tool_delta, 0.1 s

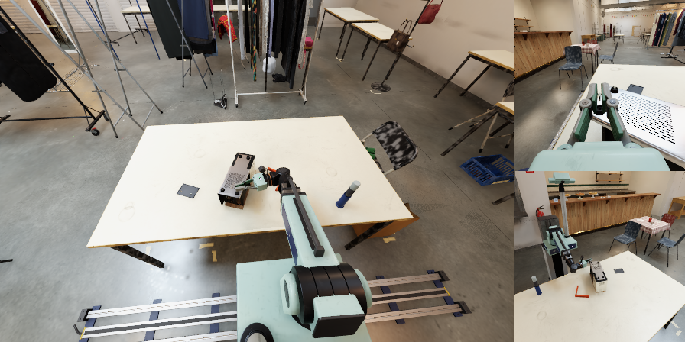R -89 687 451, -96 2 -27, -27 -1 96, 6. Base. Camera 1658, 0 78 63, 100 0 0

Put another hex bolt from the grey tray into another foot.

R499500500500500500494
